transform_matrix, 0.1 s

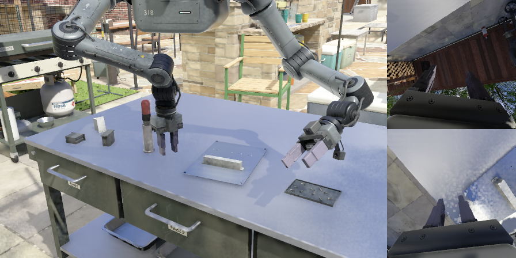R 234 46 103, 0 0 -100, -80 60 0, 34. L 351 476 182, 79 -46 -41, 61 67 42, 73. Base. Camera 1228 560 601, -86 -36 -36, -38 92 -3
right matrix: -0.601 -0.800 -0.002 0.234 -0.800 0.601 0.001 0.046 0.001 0.002 -1.000 0.103; gripper: 0.034
left matrix: -0.086 0.608 0.789 0.351 0.579 0.675 -0.458 0.476 -0.811 0.418 -0.410 0.182; gripper: 0.073
base: 0.000 0.000 0.000

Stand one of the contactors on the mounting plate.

right matrix: -0.601 -0.800 -0.003 0.234 -0.800 0.601 0.000 0.046 0.002 0.002 -1.000 0.103
left matrix: -0.254 0.583 0.772 0.353 0.531 0.751 -0.393 0.524 -0.809 0.310 -0.500 0.174; gripper: 0.077
